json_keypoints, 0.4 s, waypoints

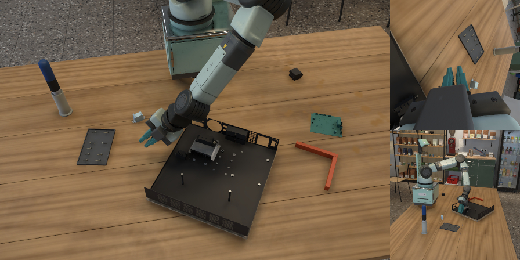R 384 -232 77, -18 -64 -75, -52 -59 62, 11. Camera 1050 -164 892, -64 8 -76, 15 99 -2
{"arm": {"points": [405.6, -155.0, 166.5, 391.9, -222.5, 67.0, 375.8, -240.7, 86.4]}}

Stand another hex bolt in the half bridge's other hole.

{"arm": {"points": [390.7, -223.9, 153.5, 387.0, -306.0, 64.6, 359.3, -312.5, 77.3]}}
